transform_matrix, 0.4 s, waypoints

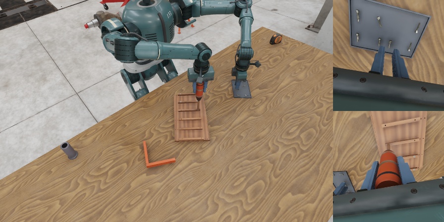R 440 -25 166, 1 0 -100, -57 -82 0, 36. L 467 254 40, 0 0 -100, 71 -70 0, 17. Base. Camera 920 -545 851, -54 36 -76, 62 78 -7
right matrix: 0.820 -0.573 0.005 0.440 -0.573 -0.820 -0.003 -0.025 0.006 -0.001 -1.000 0.166; gripper: 0.036
left matrix: 0.703 0.711 0.000 0.467 0.711 -0.703 0.004 0.254 0.003 -0.003 -1.000 0.040; gripper: 0.017
base: 0.000 0.000 0.000

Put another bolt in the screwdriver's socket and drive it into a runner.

right matrix: 0.819 -0.573 0.001 0.440 -0.573 -0.819 -0.002 -0.025 0.002 0.001 -1.000 0.161; gripper: 0.000
left matrix: 0.703 0.711 -0.001 0.467 0.711 -0.703 0.004 0.254 0.002 -0.004 -1.000 0.040
